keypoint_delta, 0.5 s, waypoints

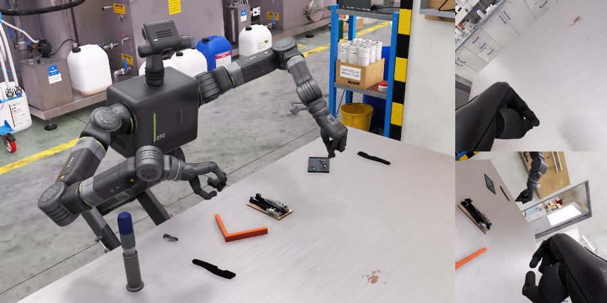R -63 776 1333, 54 83 -15, 71 -36 60, 0, tips 17 37 106, 18 58 108, 6 43 74, -10 40 66, -21 39 60. L 300 840 1667, 0 100 0, -71 0 70, 0, tips 7 -49 122, 18 -43 123, 6 -44 74, -10 -41 66, -21 -39 60. Base. Camera 973, -2 44 90, 100 5 0

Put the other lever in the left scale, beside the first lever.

R502500502499499499499499499t500500500i500500500m500500500l500500500 L502501502499500499499500499t508506502i499493503m500500500r500500499l500500500 B500453500
